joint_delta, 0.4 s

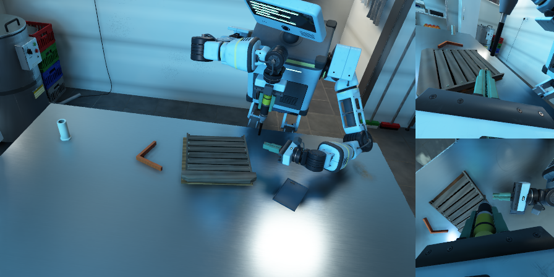R joints 134 14 -83 98 107 -98 85, 436 -6 290, -1 0 -100, 0 100 0, 32. L joints 60 31 -40 96 119 -67 105, 453 37 115, -20 -97 -15, -98 20 0, 2. Torso joints 382. Base. Camera 1493 109 937, -74 -24 -63, -36 93 7

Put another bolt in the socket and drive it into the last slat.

R492439492408477501466482 L499500500500500501500501 B500500500
